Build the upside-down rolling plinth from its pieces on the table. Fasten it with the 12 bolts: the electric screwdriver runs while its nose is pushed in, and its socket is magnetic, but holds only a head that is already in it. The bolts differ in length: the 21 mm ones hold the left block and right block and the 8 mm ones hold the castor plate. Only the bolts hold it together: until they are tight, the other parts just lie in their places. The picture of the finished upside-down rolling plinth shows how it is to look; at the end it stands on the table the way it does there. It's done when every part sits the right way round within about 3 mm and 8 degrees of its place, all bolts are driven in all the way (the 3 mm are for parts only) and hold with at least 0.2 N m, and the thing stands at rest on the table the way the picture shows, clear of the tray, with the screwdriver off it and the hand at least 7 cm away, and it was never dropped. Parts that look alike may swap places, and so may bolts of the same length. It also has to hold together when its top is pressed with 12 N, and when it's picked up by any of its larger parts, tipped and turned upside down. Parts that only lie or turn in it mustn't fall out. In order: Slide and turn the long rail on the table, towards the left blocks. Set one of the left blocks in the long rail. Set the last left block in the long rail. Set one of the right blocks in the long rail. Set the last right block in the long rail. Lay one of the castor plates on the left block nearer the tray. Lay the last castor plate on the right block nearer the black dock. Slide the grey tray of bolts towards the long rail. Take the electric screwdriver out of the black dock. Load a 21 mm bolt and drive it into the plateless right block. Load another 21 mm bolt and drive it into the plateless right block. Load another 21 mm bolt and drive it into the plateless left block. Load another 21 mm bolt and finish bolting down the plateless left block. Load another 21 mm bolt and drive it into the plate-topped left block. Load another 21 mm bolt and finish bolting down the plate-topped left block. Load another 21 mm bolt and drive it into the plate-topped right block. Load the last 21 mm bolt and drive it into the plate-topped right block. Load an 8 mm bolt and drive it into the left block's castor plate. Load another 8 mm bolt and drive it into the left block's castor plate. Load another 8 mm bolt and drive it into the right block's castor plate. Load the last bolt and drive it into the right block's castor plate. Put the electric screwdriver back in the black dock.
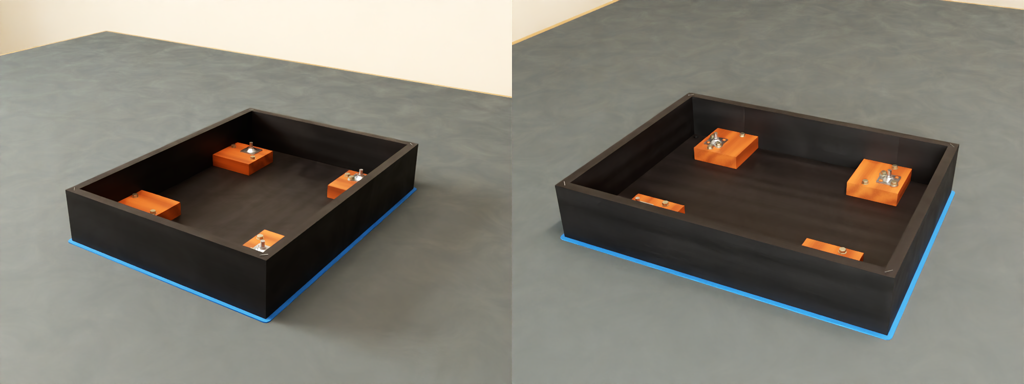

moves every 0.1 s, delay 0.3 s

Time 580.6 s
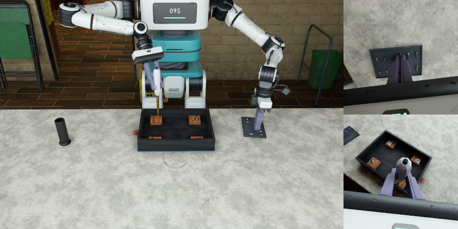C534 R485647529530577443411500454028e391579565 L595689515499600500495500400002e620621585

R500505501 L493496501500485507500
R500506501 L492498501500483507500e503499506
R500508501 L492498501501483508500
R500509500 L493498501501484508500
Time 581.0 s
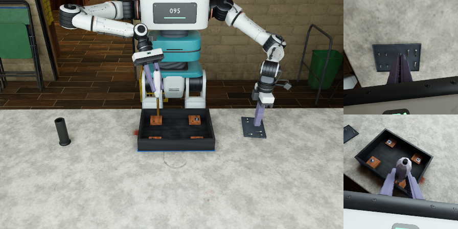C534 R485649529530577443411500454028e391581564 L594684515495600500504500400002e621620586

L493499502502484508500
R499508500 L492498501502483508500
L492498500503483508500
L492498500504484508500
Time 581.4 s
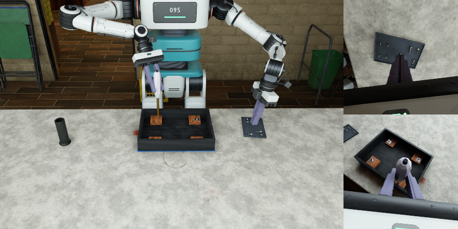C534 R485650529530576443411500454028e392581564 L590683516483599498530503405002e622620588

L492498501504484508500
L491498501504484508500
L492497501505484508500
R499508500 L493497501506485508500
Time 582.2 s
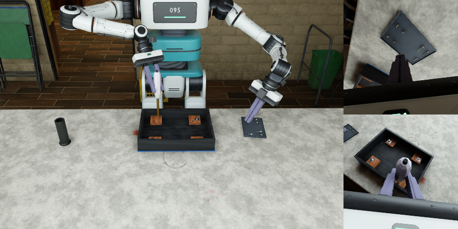C534 R485650529530576443411500454028e392582564 L583680517461592495569525432002e623622593

L493497501508485509500
L492498501508485508500
L492497501508486508500
L493497501509487509500
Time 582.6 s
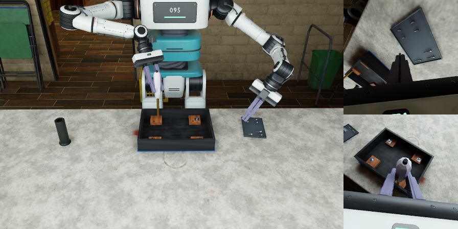C534 R485650529530576443411500454028e392582564 L579679518450586494579543456002e624624596

R499507500 L493497501509487509500
R499508500 L492498501509487508500
L493498501510487508500
L493497501511487509500
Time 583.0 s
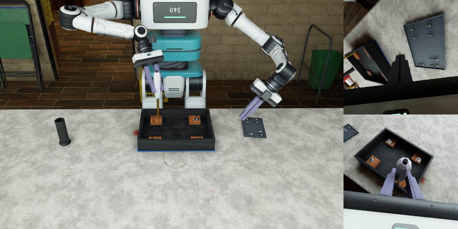C534 R485651529530576443411500454028e392582564 L576678519441581492580556477002e624625597

L492497501511488509500
L492497501510488509500
L493497501511488509500
L493497501512489509500
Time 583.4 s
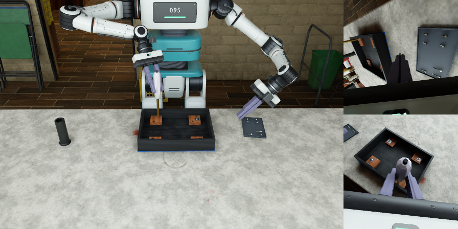C534 R485651529530576443411500454028e391582564 L572676519432572491572569506002e623627599

L493497501512489509500
L493497501512490509500e501501503
R499508500 L493497501513490509500
L493496501513490509500
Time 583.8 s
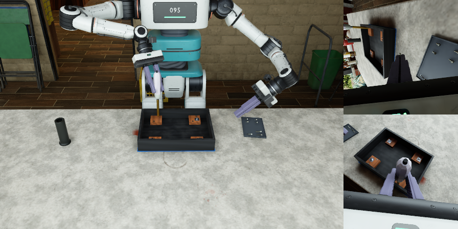C534 R485651529530576443411500454028e391582564 L569675520425565490561575528002e623629600

L493497501513491509500
L493497501513491509500
L493497501514492509500
L493496501514492509500
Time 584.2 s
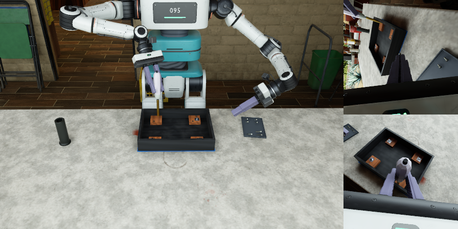C534 R485651529530576443411500454028e391582564 L566673521417555489542574553002e622630601

L493496501514492509500
L493497501514493509500
L493497501515494509500
L493497501515494509500
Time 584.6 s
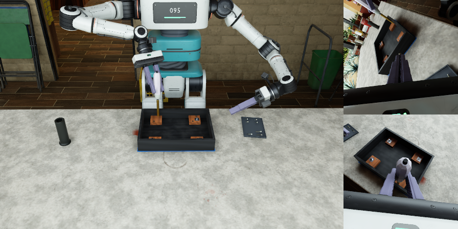C534 R485651529530576443411500454028e391582564 L563671521411545489524565573002e621632602

L494497501515494509500
L494496501515494509500
L494496501515495509500
L494497501515496509500
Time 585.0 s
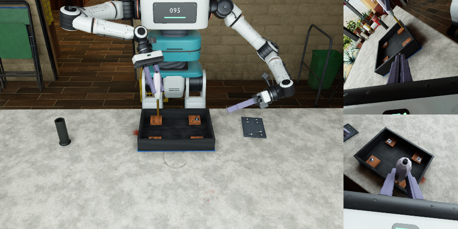C534 R485651529530576443411500454028e391582564 L560669522407534489507548587002e620634602

L494497502515496510500
L493496502515496510500
L494496501515497509500
L494496501514498508500
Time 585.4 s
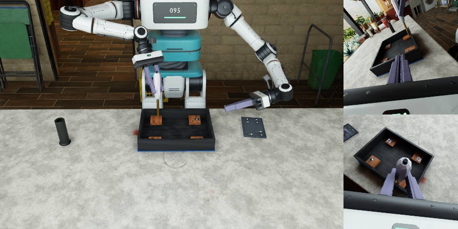C534 R485651529530576443411500454028e391582564 L558668522404525489496529596002e618636603

L490497500511499506500
L487499499507499504500
L487500498503499502500
L489500499
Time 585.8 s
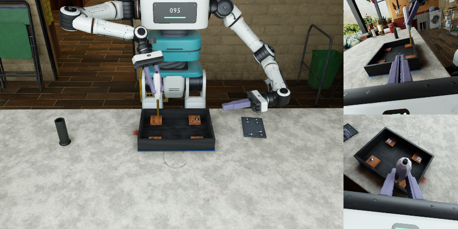C534 R485651529530576443411500454028e391583564 L555666523402514488489506599002e616638603

L492500499
L495501499
hold
hold
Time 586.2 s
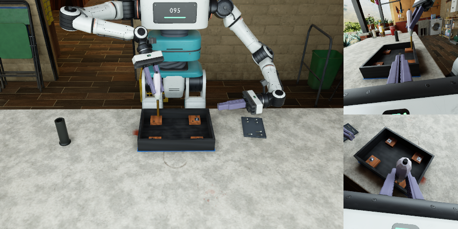C534 R485652529530576443412500453028e391583564 L550665522401511488488499599002e615640603

hold
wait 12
R500500500
R500491500
R503478499501499500500
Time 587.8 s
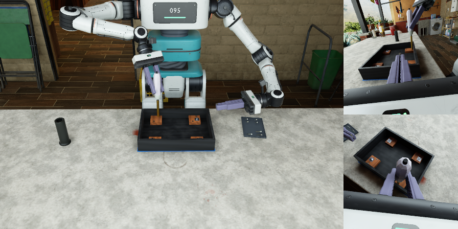C534 R485652529530576443411500454028e391583564 L548665522401511488488499599002e614640603

R509463498500497500500
R522465497500493501500e513473493
R539476494501489501500
R550483493501486501500
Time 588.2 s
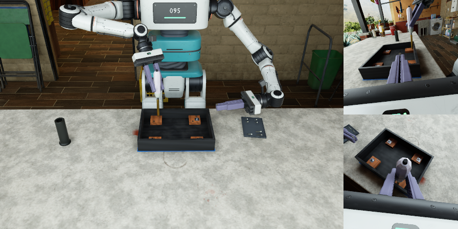C534 R486645528531577444412501453028e392576565 L548665522401511488488499599002e614640603

R552485494500484500500
R551485495500484499500
R551486494500484499500e533492487
R552486493499484499500
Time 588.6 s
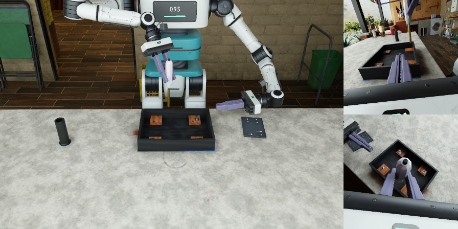C534 R501635526537579450420500440028e402570559 L548666522401511488488499599002e614639603

R552485493499484499500
R550485494499485498500
R547486494498485498500
R540489494498487498500
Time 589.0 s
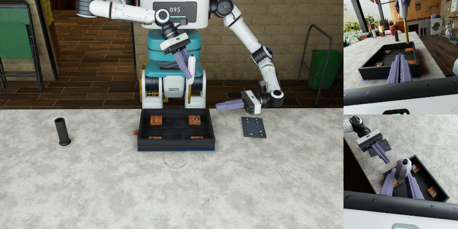C534 R528629524549579463440500420028e421566551 L548666522401511488488499599002e614640603

R532491495499490498500
R521497497499494498500
R509504499
R502507499
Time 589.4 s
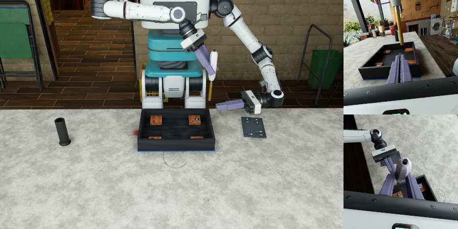C534 R546624522557578473456500410028e432568548 L548666522401511488488499599002e614640603

R500506500
R500503500500499500500
hold
hold
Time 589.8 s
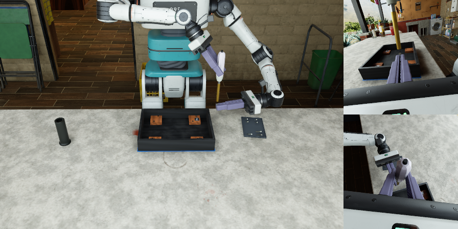C534 R551625521560576475461500408028e436570547 L548666522401511488488499599002e614640603

hold
hold
hold
hold
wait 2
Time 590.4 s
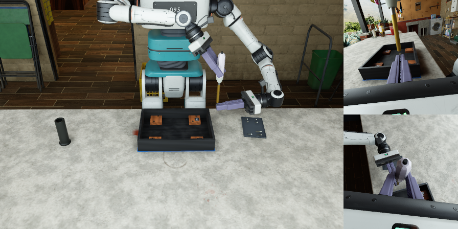C534 R551626521560576476462500408028e436571547 L548666522401511488488499599002e614640603

hold
hold
hold
hold
hold
hold
hold
hold
hold
hold
hold
hold
hold
hold
hold
hold
hold
hold
hold
hold
hold
hold
hold
hold
hold
hold
hold
hold
hold
hold
hold
hold
hold
hold
L500499500
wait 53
R500500500
R500501500
R500502500
R500502500
R500502500
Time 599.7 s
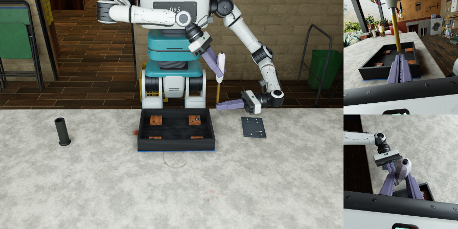C534 R551626521560576476462500408028e436571547 L548665522401511488488499599002e614640603

R500502501
R500502501
R499502500500501500500
R499501500500503500500 L500500500500497500500
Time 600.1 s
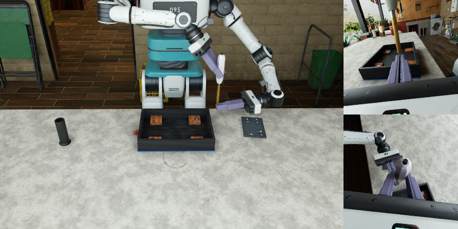C534 R552627521560576476462500408028e436572547 L548665522401511488488499599002e614640603

R499500499500506500500 L500499500500494500500
R500499500500510500500 L500498500500490501500
R500499499499514500500 L500500500500486501500
R500499499500516500500e514486503 L500499500500483500500e510499535
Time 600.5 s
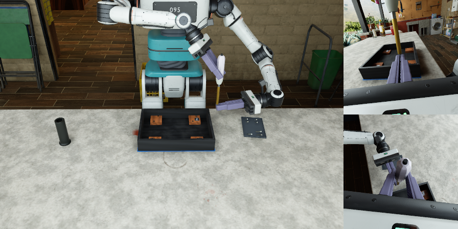C534 R551628521559576474460500408028e436571547 L548666522402511486486499599002e614640604

R499499499500518500500 L500499500500483500500
R499498499499518499500 L501500499500483500500
R499499499499517499500 L501500499500483500500
R499500499500514500500 L500500500500486500500
